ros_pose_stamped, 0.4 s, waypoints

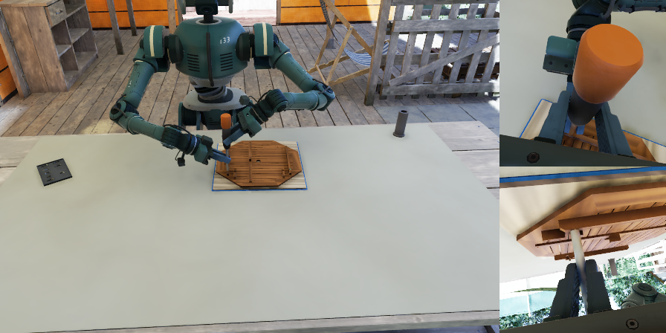R 479 55 78, -17 83 -53, -98 -20 0, 10. L 477 60 156, 12 -80 -58, -99 -14 0, 29. Base. Camera 1610 95 793, -83 3 -55, 5 100 -1
right_pose: {position: {x: 0.4787, y: 0.0548, z: 0.0779}, orientation: {x: -0.678, y: 0.552, z: 0.375, w: 0.308}}
right_gripper: {position: 0.0095}
left_pose: {position: {x: 0.4774, y: 0.0604, z: 0.1558}, orientation: {x: 0.672, y: -0.583, z: 0.346, w: 0.297}}
left_gripper: {position: 0.0291}
base: {forward: 0.0000, left: 0.0000, turn_left: 0.000}

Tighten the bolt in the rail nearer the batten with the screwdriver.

right_pose: {position: {x: 0.4791, y: 0.0549, z: 0.0779}, orientation: {x: -0.690, y: 0.537, z: 0.381, w: 0.300}}
right_gripper: {position: 0.0001}
left_pose: {position: {x: 0.4775, y: 0.0601, z: 0.1527}, orientation: {x: 0.673, y: -0.583, z: 0.345, w: 0.297}}
left_gripper: {position: 0.0000}
